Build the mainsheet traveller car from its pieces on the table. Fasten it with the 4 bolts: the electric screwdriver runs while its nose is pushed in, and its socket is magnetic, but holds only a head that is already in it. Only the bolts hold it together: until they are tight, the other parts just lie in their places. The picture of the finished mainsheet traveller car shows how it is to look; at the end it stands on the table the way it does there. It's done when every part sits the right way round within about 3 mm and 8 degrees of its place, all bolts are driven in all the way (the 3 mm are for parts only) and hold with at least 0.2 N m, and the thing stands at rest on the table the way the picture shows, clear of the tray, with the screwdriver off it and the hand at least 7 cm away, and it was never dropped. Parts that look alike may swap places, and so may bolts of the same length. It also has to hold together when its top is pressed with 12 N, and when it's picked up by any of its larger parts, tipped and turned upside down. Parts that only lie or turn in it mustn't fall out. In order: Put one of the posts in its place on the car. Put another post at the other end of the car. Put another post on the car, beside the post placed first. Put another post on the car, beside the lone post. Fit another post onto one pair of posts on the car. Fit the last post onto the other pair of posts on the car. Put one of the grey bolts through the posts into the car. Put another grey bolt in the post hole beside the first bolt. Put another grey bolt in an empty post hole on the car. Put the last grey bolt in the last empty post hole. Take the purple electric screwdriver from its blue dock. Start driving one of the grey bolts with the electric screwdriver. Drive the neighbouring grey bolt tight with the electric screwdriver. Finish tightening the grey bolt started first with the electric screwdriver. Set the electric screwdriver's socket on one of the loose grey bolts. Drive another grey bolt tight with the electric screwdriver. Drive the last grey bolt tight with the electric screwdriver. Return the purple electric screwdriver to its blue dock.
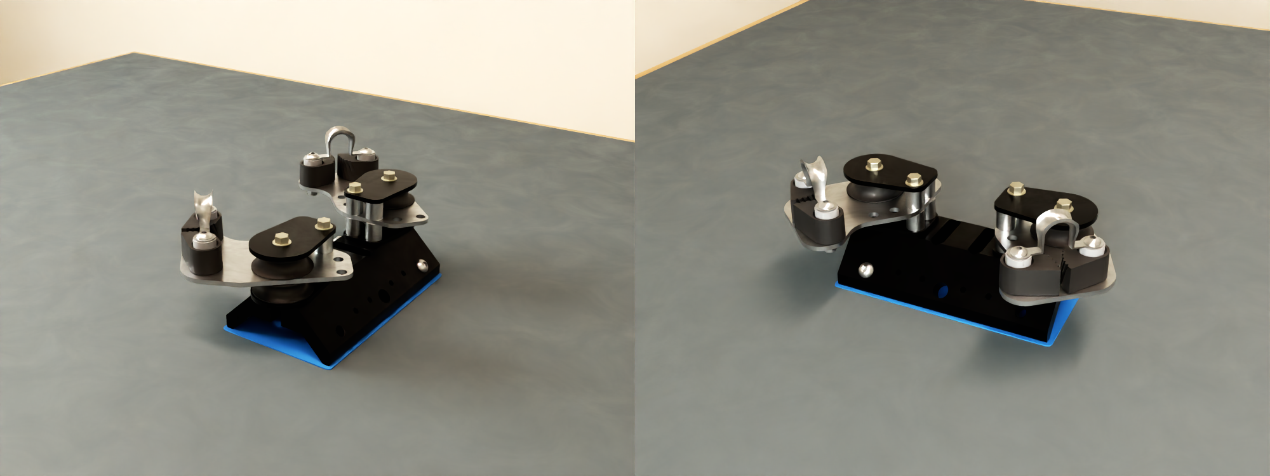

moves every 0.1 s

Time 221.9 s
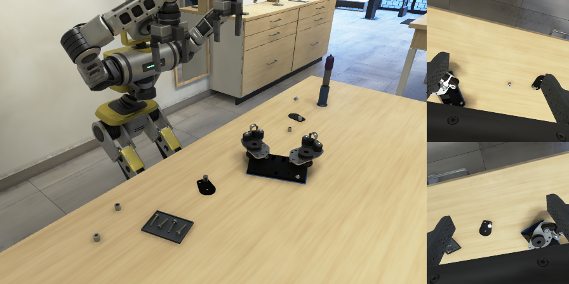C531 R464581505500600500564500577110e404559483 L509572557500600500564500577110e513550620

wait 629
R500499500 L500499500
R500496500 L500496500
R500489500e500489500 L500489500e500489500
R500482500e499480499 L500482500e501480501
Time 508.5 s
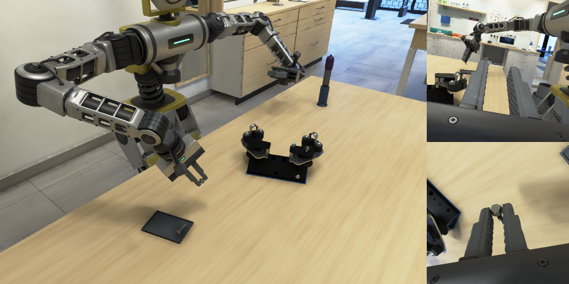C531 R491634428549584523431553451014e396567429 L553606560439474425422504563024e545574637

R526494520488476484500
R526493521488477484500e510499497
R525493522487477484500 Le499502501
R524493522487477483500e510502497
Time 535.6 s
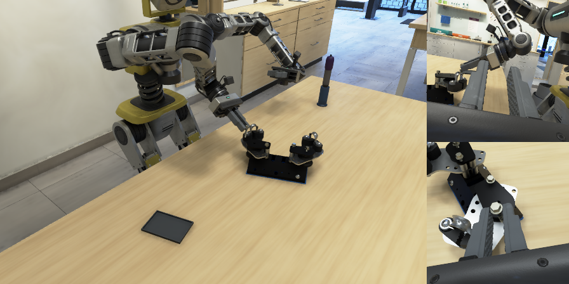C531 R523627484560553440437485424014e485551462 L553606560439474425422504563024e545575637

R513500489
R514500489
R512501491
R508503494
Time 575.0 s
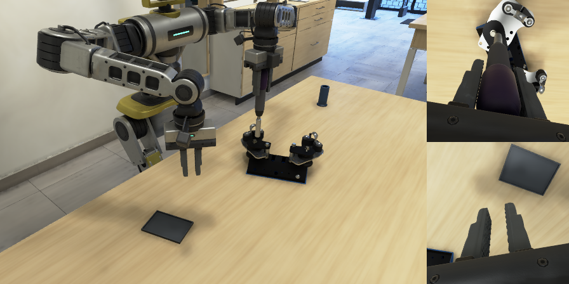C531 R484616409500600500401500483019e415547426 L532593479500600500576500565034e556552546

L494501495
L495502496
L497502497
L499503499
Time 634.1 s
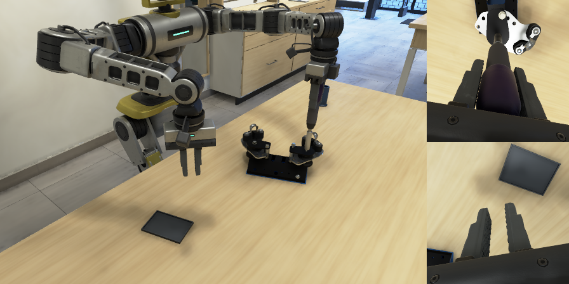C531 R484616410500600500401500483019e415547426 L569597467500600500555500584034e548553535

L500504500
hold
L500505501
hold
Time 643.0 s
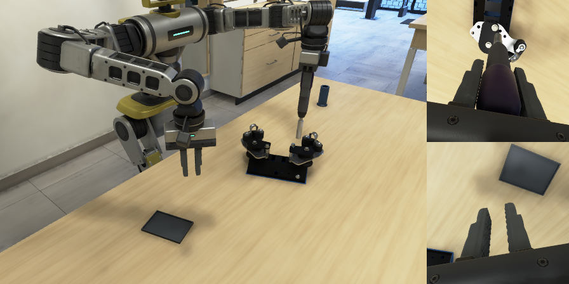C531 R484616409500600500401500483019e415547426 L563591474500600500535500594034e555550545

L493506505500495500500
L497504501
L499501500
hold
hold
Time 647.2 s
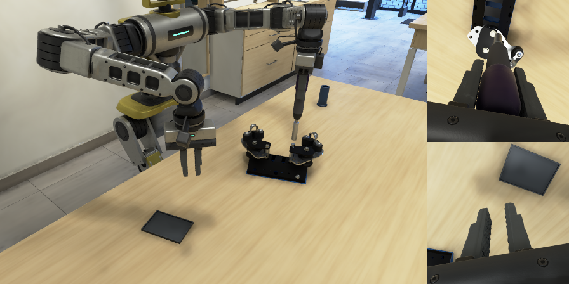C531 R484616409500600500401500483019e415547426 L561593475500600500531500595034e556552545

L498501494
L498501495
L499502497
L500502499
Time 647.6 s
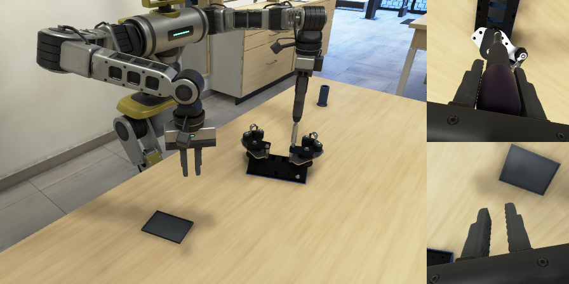C531 R484616409500600500401500483019e415547426 L560594473500600500531500595034e555552543

hold
hold
L500499500
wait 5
L499500499
hold
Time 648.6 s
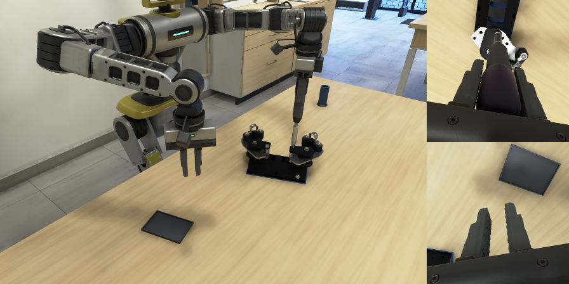C531 R484616409500600500401500483019e415547426 L560595472500600500531500595034e554552543

L500501500
hold
L500501501
L499501500
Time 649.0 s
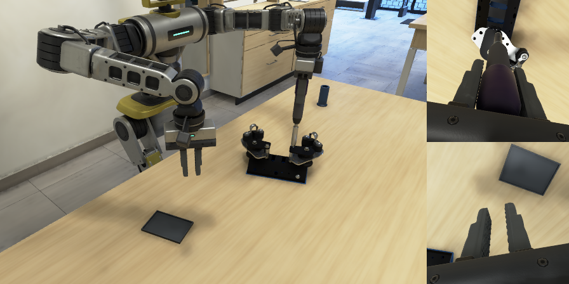C531 R484616409500600500401500483019e415547426 L560596472500600500531500595034e555553543

L500502500
L500502499
L500502500
L500502500
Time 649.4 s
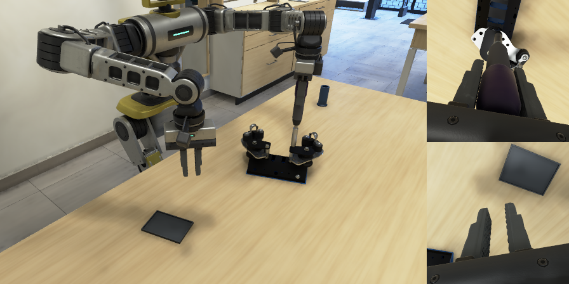C531 R484616409500600500401500483019e415547426 L560597472500600500531500595034e555553543

L500502500
L500503500
hold
L500504500
hold
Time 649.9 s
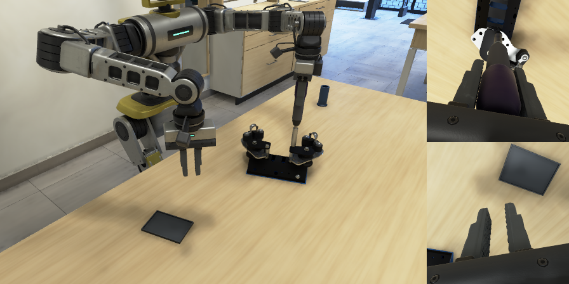C531 R484616410500600500401500483019e415547426 L560597472500600500531500595034e555553543

hold
hold
L500504500
hold
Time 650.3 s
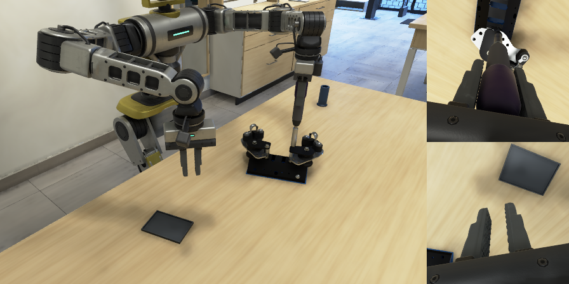C531 R484616410500600500401500483019e415547426 L560597472500600500531500595034e555554543

L500505500
L500505500
L500505500
hold
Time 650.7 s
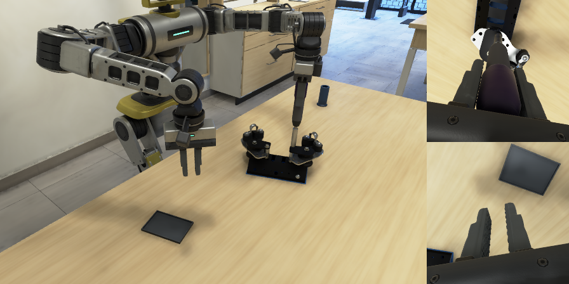C531 R484616410500600500401500483019e415547426 L560598472500600500531500595034e555554543

L500505500
hold
L500505499
L500505499
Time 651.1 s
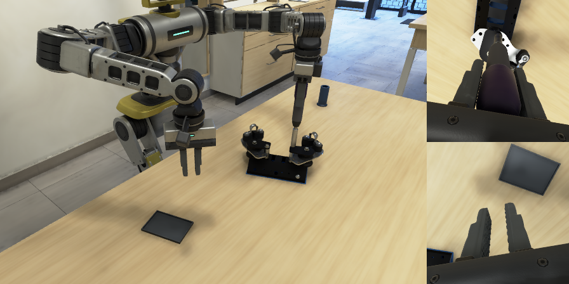C531 R484616410500600500401500483019e415547426 L560598472500600500531500595034e555554543

L500506500
hold
hold
L500505500
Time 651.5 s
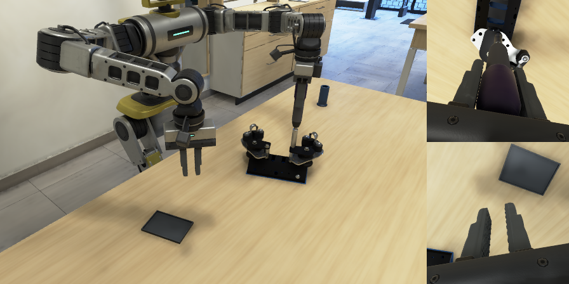C531 R484616410500600500401500483019e415547426 L560599472500600500531500595034e555554543

L500506500
L500506500
L500506500
L500506500
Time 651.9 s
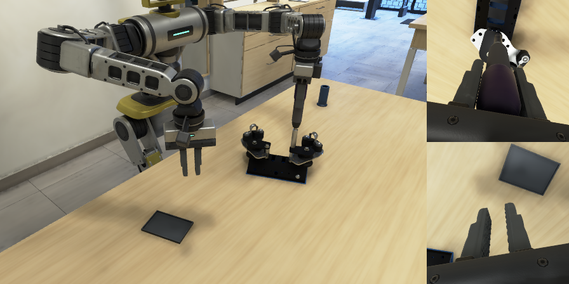C531 R484616410500600500401500483019e415547426 L560599472500600500531500595034e555554543

L500506500
hold
hold
hold
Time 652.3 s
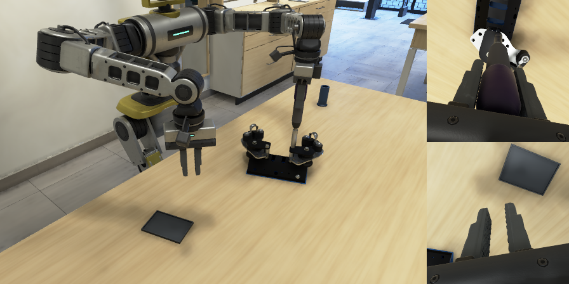C531 R484616410500600500401500483019e415547426 L560599472500600500530500595034e555555544

L500505500
hold
hold
hold
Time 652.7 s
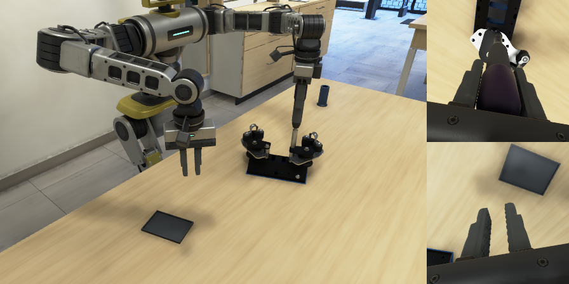C531 R484616410500600500401500483019e415547426 L560599472500600500531500595034e555555544

hold
hold
hold
hold
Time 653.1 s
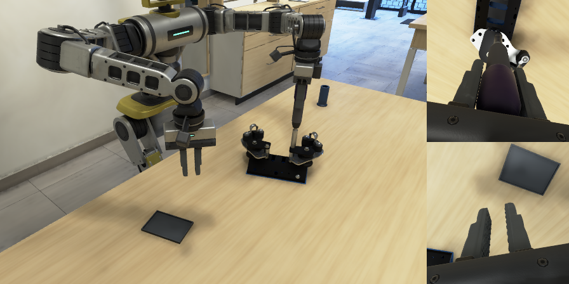C531 R484616410500600500401500483019e415547426 L560599472500600500531500595034e555555544

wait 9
L500502500
L500499499
L500495499
L500490499
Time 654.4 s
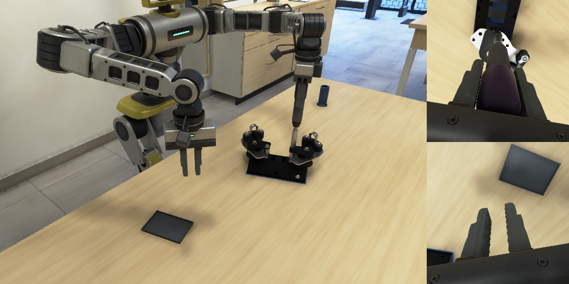C531 R484616409500600500401500483019e415547426 L560598472500600500531500595034e555554543

L500484500500499500500
L502480500499498500500
L509486499499493500500
L516491498500487500500
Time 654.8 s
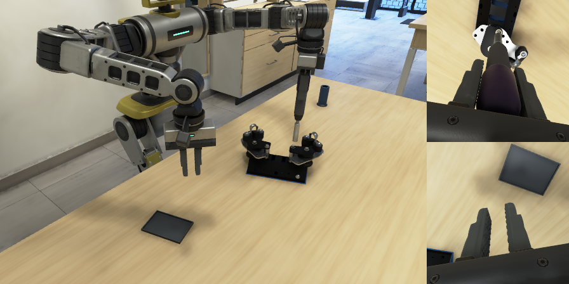C531 R484616409500600500401500483019e415547426 L562592472500600499526501596034e554551543

L520495497500485500500
L520497496500486500500
L514501497500490500500
L507505499500495499500
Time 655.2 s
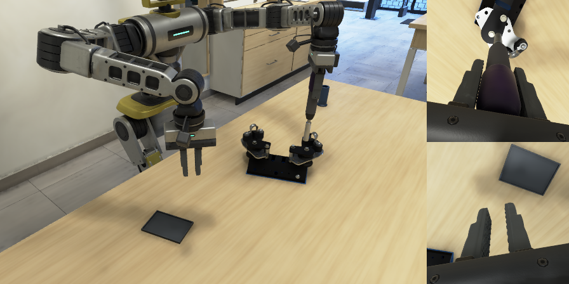C531 R484616409500600500401500483019e415547426 L569591471499600500507500600034e551550539

L502505500500498499500
hold
hold
hold
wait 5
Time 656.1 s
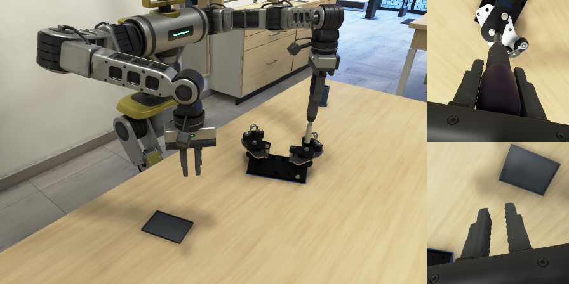C531 R484616409500600500401500483019e415547426 L570593471500600500505500600034e551551539

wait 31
L500499500500499500500
L500499499500497500500
L499500498500493500500
L499500497500488500500
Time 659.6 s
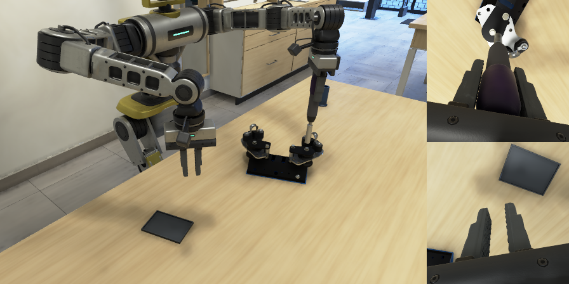C531 R484616409500600500401500483019e415547426 L570593470500600500500500600034e551551539

L499501497500484500500
L499501496500482500500
L500501496500482500500
L500501496500483500500
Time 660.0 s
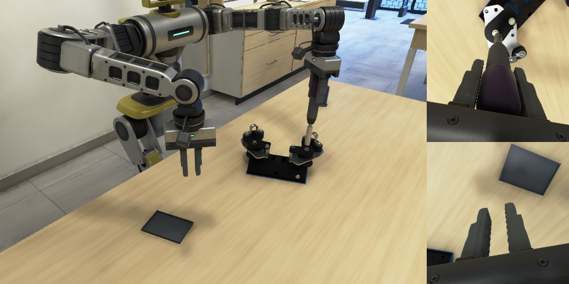C531 R484616409500600500401500483019e415547426 L570594469500600500475500597034e549551537

L499501496500484500500
L499501497500488500500
L500501498500492500500
L500502500
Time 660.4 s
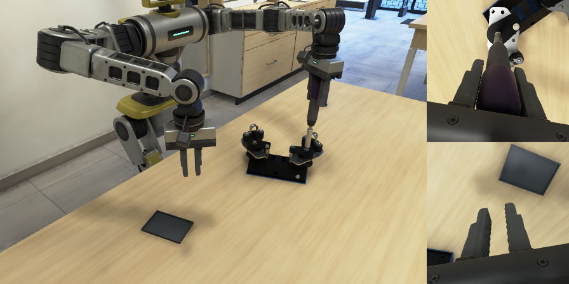C531 R484616409500600500401500483019e415547426 L569595467500600500458500591034e548551535

L500502501
hold
hold
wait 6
L500500499500499500500
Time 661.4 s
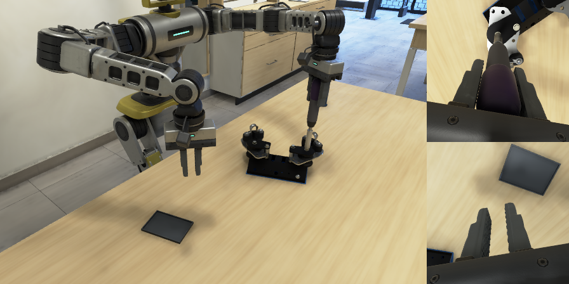C531 R484616409500600500401500483019e415547426 L569596467500600500457500590034e548552535

L500501499
L499502500
L499502500
L500503500
